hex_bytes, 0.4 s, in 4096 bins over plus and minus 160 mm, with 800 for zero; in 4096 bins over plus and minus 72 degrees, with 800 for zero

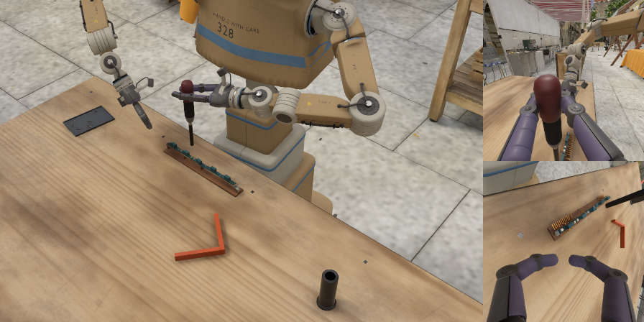R -298 1101 1375, 49 74 -45, 16 -59 -79, 14, tips 0 -16 130, 0 15 131. L -166 903 1310, -90 9 43, 44 -1 90, 11, tips 0 -9 150, 0 -36 157. Base. Camera 1178, -1 67 74, 100 1 0

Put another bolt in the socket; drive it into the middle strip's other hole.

66B6505F892D7D2428E378008008008008008008057FE7FD800800800FFF8007FA7FA800800800800800800
